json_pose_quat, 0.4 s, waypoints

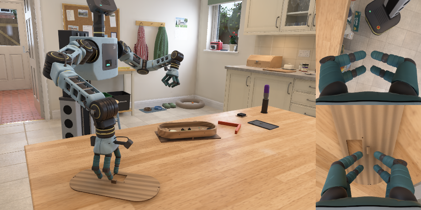R 391 -630 804, 2 3 -100, -3 -100 -3, 24, tips 19 -20 131, 19 20 131, -19 20 131, -19 -20 131. L 402 289 933, -17 -30 -94, -86 50 0, 8, tips 19 12 109, 19 -12 109, -19 -12 109, -19 12 109. Base. Camera 724 -1307 1228, -23 94 -25, 97 25 2
{"right": {"position": [0.391, -0.630, 0.804], "rotation": [0.013, -1.000, 0.013, -0.010], "gripper": 0.024, "thumb": [0.019, -0.020, 0.131], "index": [0.019, 0.020, 0.131], "middle": [-0.019, 0.020, 0.131], "ring": [-0.019, -0.020, 0.131]}, "left": {"position": [0.402, 0.289, 0.933], "rotation": [0.151, 0.491, -0.854, 0.087], "gripper": 0.008, "thumb": [0.019, 0.012, 0.109], "index": [0.019, -0.012, 0.109], "middle": [-0.019, -0.012, 0.109], "ring": [-0.019, 0.012, 0.109]}, "base": [0.000, 0.000, 0.000]}

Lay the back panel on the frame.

{"right": {"position": [0.393, -0.628, 0.781], "rotation": [0.012, -1.000, 0.012, -0.010]}, "left": {"position": [0.402, 0.290, 0.933]}}
